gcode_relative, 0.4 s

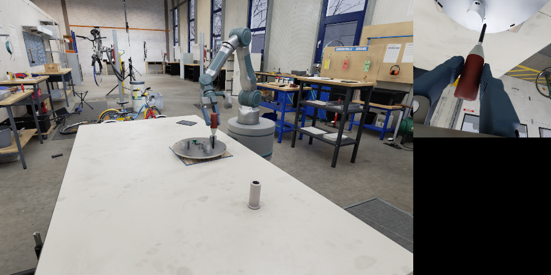R 430 319 196, 0 64 -77, -100 0 0, 37. Base. Camera 941 1381 530, -37 -87 -33, -92 39 1

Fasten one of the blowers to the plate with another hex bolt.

G91 G1 X4.8 Y-4.1 Z-8.8 A0.0 B0.0 C0.0 S27.5
